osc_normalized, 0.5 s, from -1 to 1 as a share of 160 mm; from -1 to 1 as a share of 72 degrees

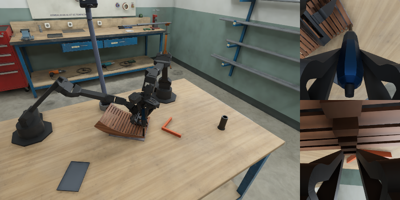R 348 147 51, 45 54 -71, -77 64 0, 17. L 419 89 188, 6 -19 -98, 96 28 0, 27. Camera 1048 -253 751, -72 43 -54, 49 87 4

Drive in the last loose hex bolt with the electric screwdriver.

[0.000, 0.000, 0.000, -0.002, 0.000, -0.001, 0.79, -0.004, 0.004, 0.025, -0.003, -0.003, 0.000, 0.49]
